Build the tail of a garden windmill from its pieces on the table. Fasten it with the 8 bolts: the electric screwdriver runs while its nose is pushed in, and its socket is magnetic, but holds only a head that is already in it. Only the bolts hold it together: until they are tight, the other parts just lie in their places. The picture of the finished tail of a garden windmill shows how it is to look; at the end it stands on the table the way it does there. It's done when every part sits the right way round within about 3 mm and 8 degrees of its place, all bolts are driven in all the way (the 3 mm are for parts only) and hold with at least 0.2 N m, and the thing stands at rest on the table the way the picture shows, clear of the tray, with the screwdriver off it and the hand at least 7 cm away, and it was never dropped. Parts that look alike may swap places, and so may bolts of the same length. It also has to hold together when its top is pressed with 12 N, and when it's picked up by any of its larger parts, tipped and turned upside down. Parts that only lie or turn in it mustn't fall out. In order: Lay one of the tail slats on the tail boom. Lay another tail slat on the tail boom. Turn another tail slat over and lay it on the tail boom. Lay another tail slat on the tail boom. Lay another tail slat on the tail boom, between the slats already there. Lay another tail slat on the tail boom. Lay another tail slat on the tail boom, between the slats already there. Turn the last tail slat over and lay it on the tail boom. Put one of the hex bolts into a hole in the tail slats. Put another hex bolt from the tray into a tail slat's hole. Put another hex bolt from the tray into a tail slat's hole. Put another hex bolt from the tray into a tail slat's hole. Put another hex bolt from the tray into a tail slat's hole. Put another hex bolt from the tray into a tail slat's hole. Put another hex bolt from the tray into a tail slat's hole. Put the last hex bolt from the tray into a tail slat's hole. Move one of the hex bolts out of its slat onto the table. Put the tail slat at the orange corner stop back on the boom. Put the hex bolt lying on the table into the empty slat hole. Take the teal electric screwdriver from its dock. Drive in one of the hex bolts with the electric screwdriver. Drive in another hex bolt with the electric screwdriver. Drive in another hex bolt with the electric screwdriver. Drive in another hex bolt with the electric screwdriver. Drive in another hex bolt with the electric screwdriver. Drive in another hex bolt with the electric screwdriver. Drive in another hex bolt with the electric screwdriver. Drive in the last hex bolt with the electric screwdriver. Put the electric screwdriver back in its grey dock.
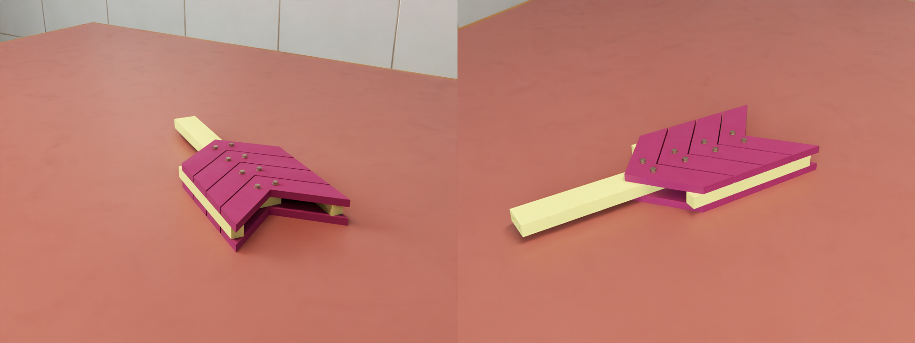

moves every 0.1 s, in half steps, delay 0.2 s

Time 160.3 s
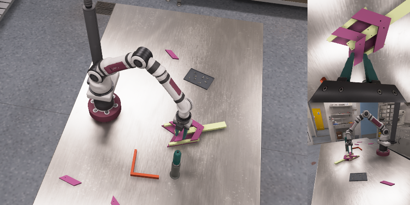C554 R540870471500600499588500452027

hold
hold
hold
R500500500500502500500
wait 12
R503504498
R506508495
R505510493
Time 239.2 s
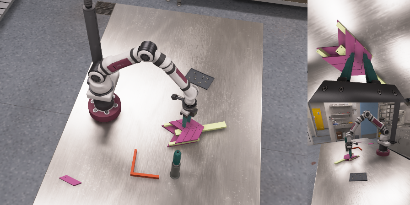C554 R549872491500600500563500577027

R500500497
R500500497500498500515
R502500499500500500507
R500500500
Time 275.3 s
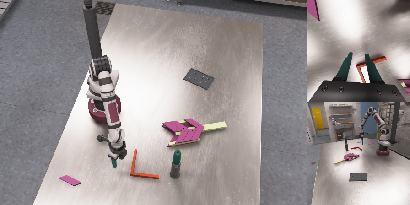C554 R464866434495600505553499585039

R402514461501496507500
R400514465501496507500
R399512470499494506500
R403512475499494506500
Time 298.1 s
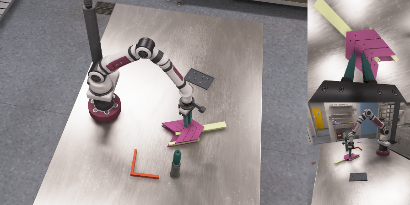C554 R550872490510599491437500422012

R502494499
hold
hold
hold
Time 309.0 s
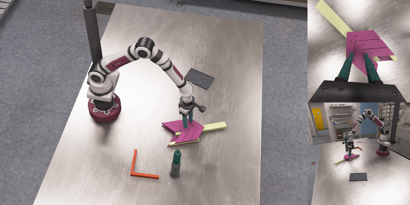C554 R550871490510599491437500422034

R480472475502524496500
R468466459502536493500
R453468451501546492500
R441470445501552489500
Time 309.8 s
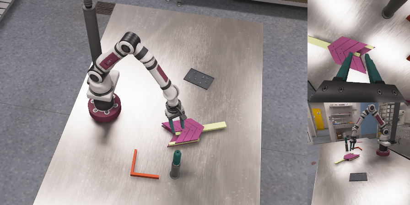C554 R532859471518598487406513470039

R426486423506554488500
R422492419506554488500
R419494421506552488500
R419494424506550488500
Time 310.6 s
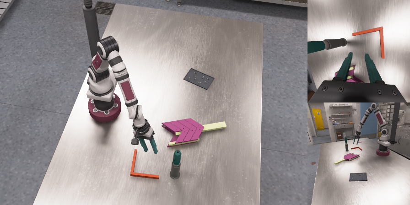C554 R502855441526595482414531541039

R420504423507548487500
R423504426507548487500
R423510423509550485500
R422514422510550484500
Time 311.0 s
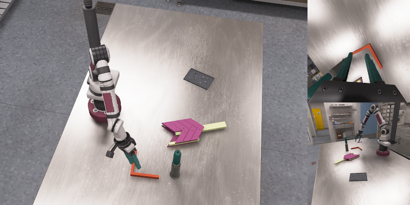C554 R485855424529593479438535570039

R423516420510548484500
R428516419510548484500
R428518419512550483500
R423522420511552481500
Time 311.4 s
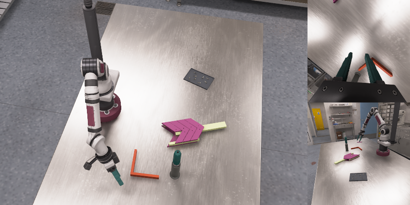C554 R469858408533591476472534590039

R420522423512552480500
R424524428514550479500
R429526431514550479500
R436530436515550480500
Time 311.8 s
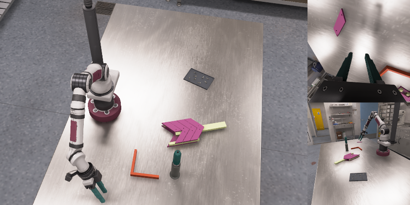C554 R451863389538588473516523596039

R441532439515550480500
R448534444512548480500
R458530454510538484500
R471524467508528488500
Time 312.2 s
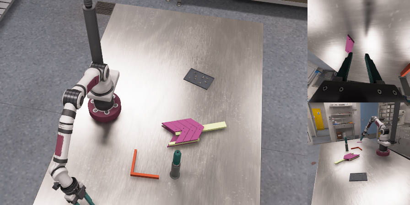C554 R439868378540586470548508587039

R485512481502516493500
R497504493499506498500
hold
hold
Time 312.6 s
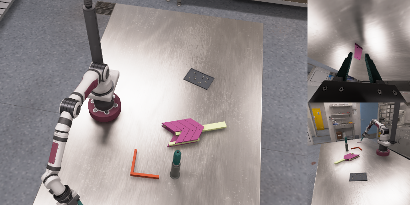C554 R434872372542585467562500578039

hold
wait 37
R499506498
R500520497
R500528497
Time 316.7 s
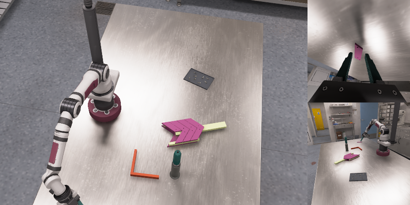C554 R434873372541585467563500578039

R500524497
R500516500
hold
R500502500
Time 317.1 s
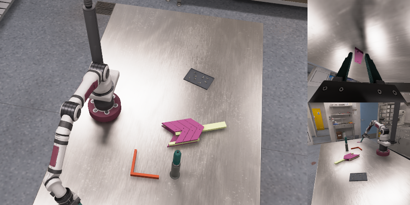C554 R434877371541585467562500578039

hold
R500500500500500500497
hold
hold
R500500500500500500497
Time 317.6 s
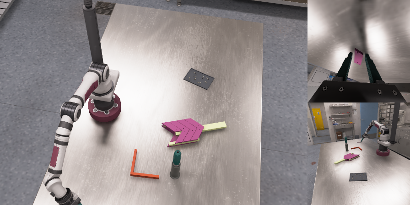C554 R434878371541585467562500578038

hold
R500500500500500500497
hold
R500500500500500500497
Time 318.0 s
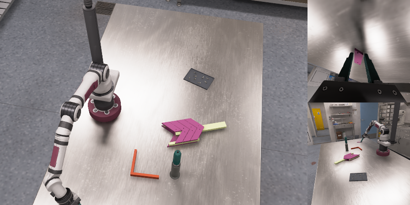C554 R434878371541585467562500578033

hold
R500500500500500500497
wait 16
R500498500
R504490505504502499500
R509480511510504497500
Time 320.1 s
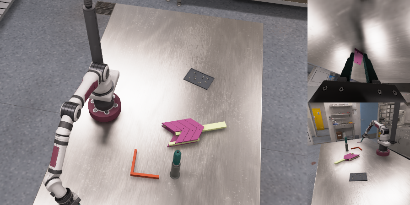C554 R434878371541585467562500578027

R521464527520508497500
R535452544532512495500
R547450562542516495500
R556450573550520496500
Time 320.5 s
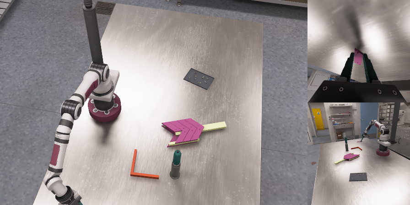C554 R437874374542586472565493576027

R561452579553520496500
R563454582554520498500
R567460584556520499500
R573466585554520500500
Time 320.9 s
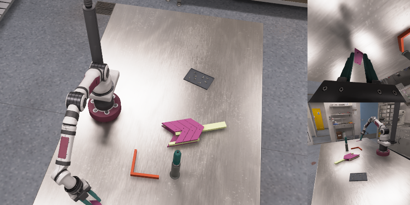C554 R448863389542591496575468559027

R577472587554518503500
R576474588552518504500
R574478589552518507500
R574482592550516508500
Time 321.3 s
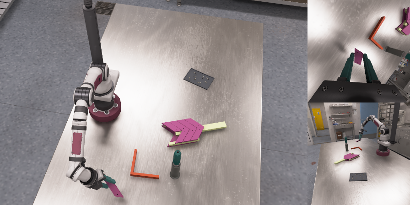C554 R463855406542588524582452531027

R575488594552516510500
R577494590553516512500
R577498587554514513500
R575500584554514516500
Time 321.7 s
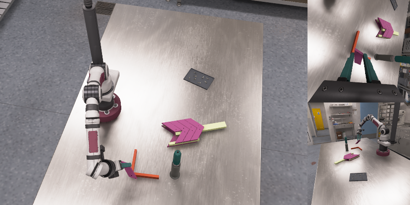C554 R481852428541576551589454498027

R571504579553512519500
R569510573553512519500
R561516569552510520500
R551522564549508520500
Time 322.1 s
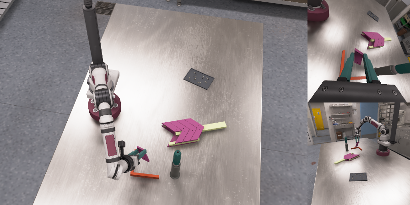C554 R495852443538559571592469476027

R543522550542506517500
R532518536531504513500
R519512521519502508500
R508506507507502502500
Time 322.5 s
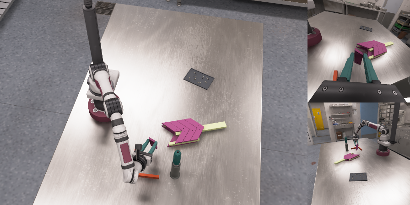C554 R507857456536537586593493464027

hold
hold
hold
hold
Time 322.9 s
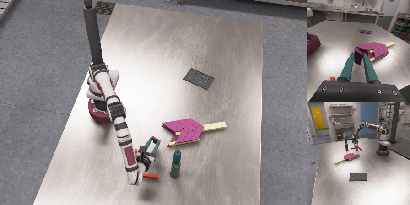C554 R509858459535531588593500463027

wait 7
R497506500
R496512501
R495516497
R494516489
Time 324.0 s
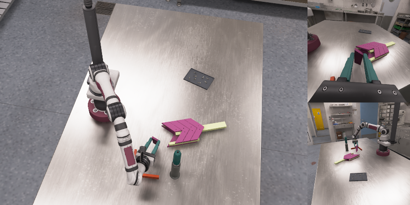C554 R509859459535531588593500463027

R495514481497500502500
R494512477493500503500
R493514475482500507500
R491516476470500511500
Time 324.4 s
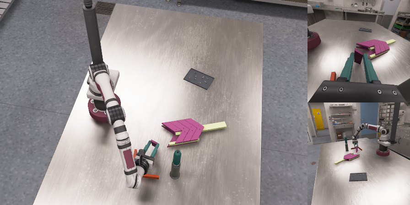C554 R507862456535534587593500463028

R491518476463500514500
R493518478458500515500
R492518481458500515500
R493518482458500515500
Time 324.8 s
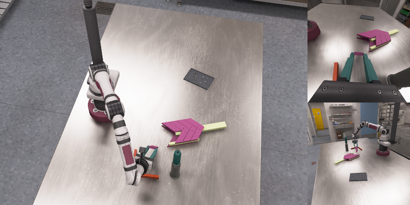C554 R506865451531554578593500463028

R493518482458500518500
R493520482458500518500
R492522483458500518500
R494520487457500517500
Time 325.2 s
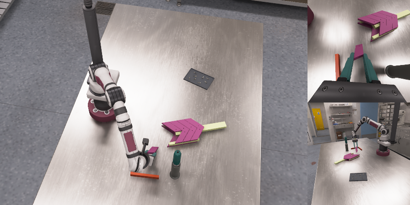C554 R504869447524578558593499463028

R494522489457498517500
R495524491458500518500
R495524491460500517500
R497524493460500517500
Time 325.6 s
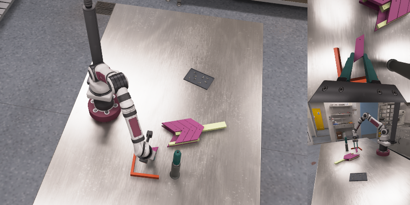C554 R503874445513594530593499463027

R499520493466500515500
R501514494473498511514
R500508497484498505511
hold
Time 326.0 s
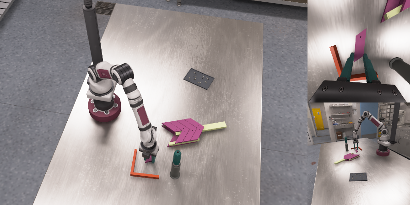C554 R503879443502600504593500463028

hold
hold
hold
hold
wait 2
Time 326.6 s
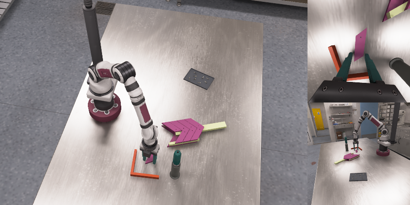C554 R503879443500600499593499464039

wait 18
R502498506
R505496509
R506494513
R505494516
R506496513
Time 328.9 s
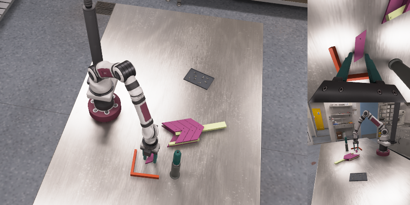C554 R503879444500600499593499464039

R504496512
R503498507
R502502503
hold
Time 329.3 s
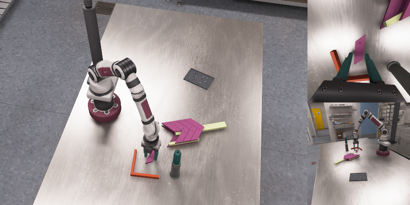C554 R504878447500600499593499464039

R500502500
R500502500500500500495
hold
hold
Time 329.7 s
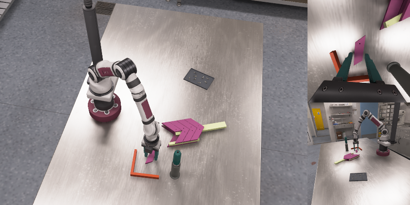C554 R504878448500600499593499464039

R500500500500500500495
hold
R500500500500500500495
hold
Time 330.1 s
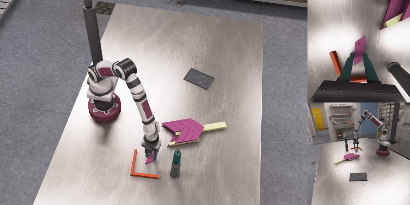C554 R504878448500600499593499464029

hold
hold
R500500500500500500495
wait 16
R500498500
R503488500
R504472502
R515454509500502500500
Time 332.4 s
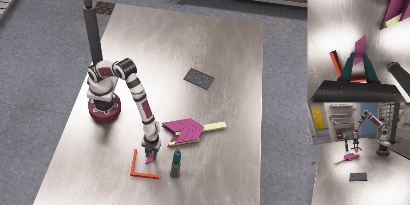C554 R504878448500600499593499464027

R525440516500504500500
R537436527501506502500
R547436539503508500500
R559454548502508499500
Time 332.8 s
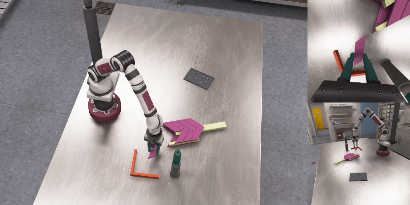C554 R508867450500600498592499462027

R569480555502508499500
R571506553502508499500
R563528547502508499500
R550542537502506499500
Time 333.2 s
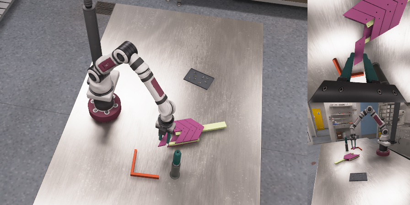C554 R522859461499600498590500456027

R535546528500504497500
R519532518500504497500
R508514507
hold
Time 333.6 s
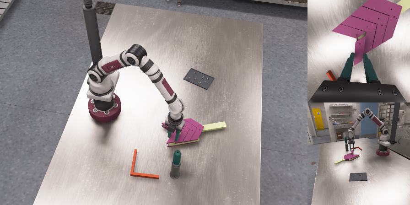C554 R531868468499600499588500452027

hold
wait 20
R500502500
R498508501
R498514504
